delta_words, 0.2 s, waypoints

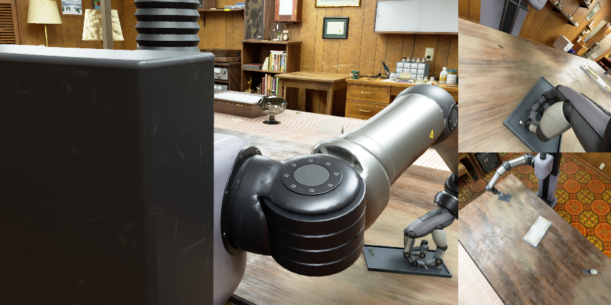R 376 437 741, 3 97 -25, -99 6 12, 0, tips 14 34 90, 16 45 92, 6 36 62, -8 33 55. Base. Camera 438, 0 27 96, 100 -1 0

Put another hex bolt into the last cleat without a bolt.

R down 2 tipaway 0t500500499i500499499m500500499r500501499 B500500500
